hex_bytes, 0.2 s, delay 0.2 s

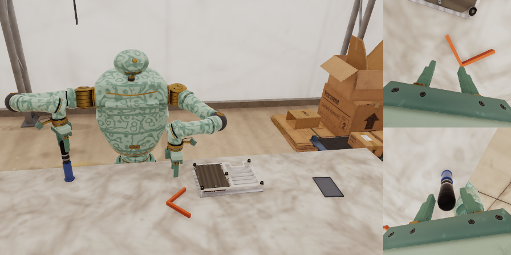R -553 824 1246, 0 100 0, -71 0 71, 56. L -38 876 1161, 0 100 0, 21 0 -98, 50. Base. Camera 1013, 2 49 87, 100 -4 0

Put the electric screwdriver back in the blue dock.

80F8066FB8008008007D88008008008008008008BB800800800
